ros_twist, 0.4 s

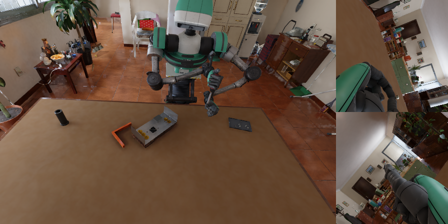R 490 154 1129, 73 67 8, 66 -74 12, 0, tips 66 94 80, 22 36 69, 5 32 58, -11 29 54, -27 36 68. L 454 126 893, 73 -64 24, -68 -70 20, 0, tips 17 -39 106, 19 -51 108, 7 -43 71, -10 -41 62, -21 -40 56. Base. Camera 1157 -175 1515, -74 5 -68, 1 100 7

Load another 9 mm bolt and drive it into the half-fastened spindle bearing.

right_twist: {linear: {x: 0.002, y: 0.000, z: -0.028}, angular: {x: 0.01, y: -0.01, z: -0.02}}
right_gripper: {position: 0.000}
right_thumb: {thumb_x: 0.000, thumb_y: 0.000, thumb_z: 0.000}
right_index: {index_x: 0.000, index_y: 0.000, index_z: 0.000}
right_middle: {middle_x: 0.000, middle_y: 0.000, middle_z: 0.000}
right_ring: {ring_x: 0.000, ring_y: 0.000, ring_z: 0.000}
right_little: {little_x: 0.000, little_y: 0.000, little_z: 0.000}
left_twist: {linear: {x: -0.001, y: -0.038, z: 0.010}, angular: {x: 0.24, y: -0.26, z: -0.11}}
left_gripper: {position: 0.000}
left_thumb: {thumb_x: 0.000, thumb_y: 0.000, thumb_z: 0.000}
left_index: {index_x: 0.000, index_y: 0.000, index_z: 0.000}
left_middle: {middle_x: 0.000, middle_y: 0.000, middle_z: 0.000}
left_ring: {ring_x: 0.000, ring_y: 0.000, ring_z: 0.000}
left_little: {little_x: 0.000, little_y: 0.000, little_z: 0.000}
cmd_vel: {linear: {x: 0.000, y: 0.000}, angular: {z: 0.000}}
